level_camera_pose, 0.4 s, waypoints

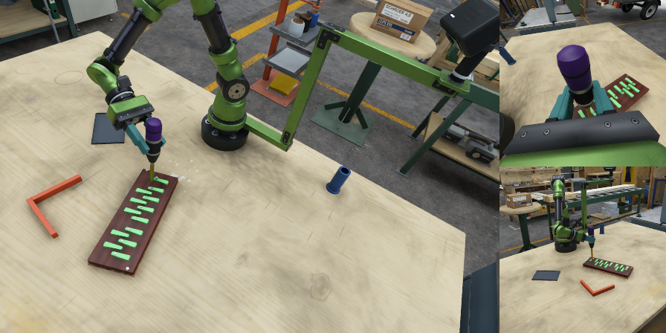R -151 526 496, 65 43 -63, -66 -11 -75, 37. Camera 1460, 13 74 65, 98 -18 0
R462631374565543437434489425037

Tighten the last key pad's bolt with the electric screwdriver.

R459630373569540439434500425000
